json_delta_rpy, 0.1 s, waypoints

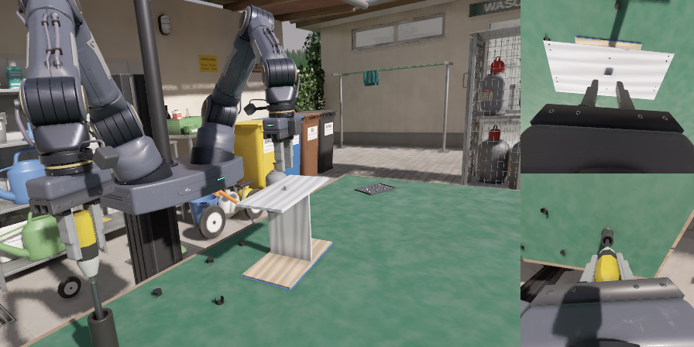R 420 -487 225, 0 0 -100, 27 -96 0, 33. L 479 -7 260, 1 0 -100, -10 100 0, 32. Base. Camera 954 -698 436, -61 76 -23, 79 61 -7

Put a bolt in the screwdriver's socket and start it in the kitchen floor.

{"right": {"position": {"x": -0.5, "y": -1.6, "z": 58.3}, "rotation": {"roll": -0.3, "pitch": -0.3, "yaw": -0.1}, "grip": 0.00}, "left": {"position": {"x": 0.6, "y": 1.0, "z": 3.0}, "rotation": {"roll": -0.6, "pitch": -0.3, "yaw": 0.2}}}
